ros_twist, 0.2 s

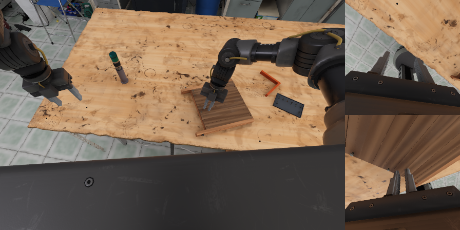R 463 -203 68, -27 16 -95, -50 -86 0, 13. L 419 351 268, 0 0 -100, 26 -96 0, 60. Base. Camera 112 -3 724, 44 -3 -90, -6 -100 0

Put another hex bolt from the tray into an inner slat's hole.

right_twist: {linear: {x: 0.013, y: -0.196, z: 0.051}, angular: {x: -0.27, y: -0.44, z: 0.02}}
right_gripper: {position: 0.013}
left_twist: {linear: {x: 0.000, y: 0.000, z: 0.000}, angular: {x: 0.00, y: 0.00, z: 0.00}}
left_gripper: {position: 0.060}
cmd_vel: {linear: {x: 0.000, y: 0.000}, angular: {z: 0.00}}
